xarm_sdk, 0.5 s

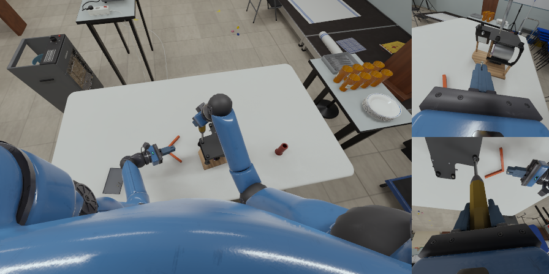R 491 69 365, 31 35 -89, -74 68 0, 36. L 435 215 155, 54 -79 -28, -83 -56 -1, 2. Base. Camera 94 6 977, 46 4 -89, 9 -100 0
right.set_servo_cartesian([491.3, 69.5, 365.3, 179.8, 27.7, -132.7])
right.set_gripper_position(329)
left.set_servo_cartesian([435.4, 215.2, 154.9, -178.8, -73.8, -56.9])
left.set_gripper_position(14)
base.move(0.0, 0.0, 0.0)

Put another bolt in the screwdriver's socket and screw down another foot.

right.set_servo_cartesian([490.2, 69.7, 354.2, 179.8, 27.7, -132.7])
right.set_gripper_position(240)
left.set_servo_cartesian([434.9, 215.1, 155.1, -178.9, -73.8, -56.9])
left.set_gripper_position(0)
